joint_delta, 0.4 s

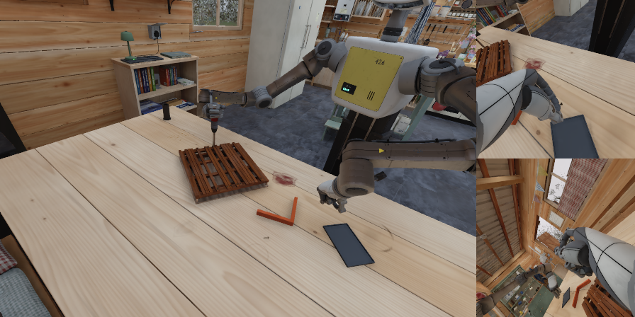R joints 30 33 4 64 138 -88 3, 624 -256 248, -50 84 22, 86 44 26, 0, tips 25 84 119, 26 83 97, 6 37 65, -12 33 61. L joints 63 62 -79 104 112 -69 -51, 502 264 75, -27 27 -92, 24 95 20, 0, tips 19 -44 122, 20 -56 123, 7 -48 69, -11 -47 61. Torso joints 731. Base. Camera 1104 475 605, -50 -65 -57, -83 55 9

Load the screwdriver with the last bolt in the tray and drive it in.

R509502498490501483502501t503512490i500494498m500502496r500503496 L525533497566469587718501t501496498i501503498m500500500r500500500 B500500500
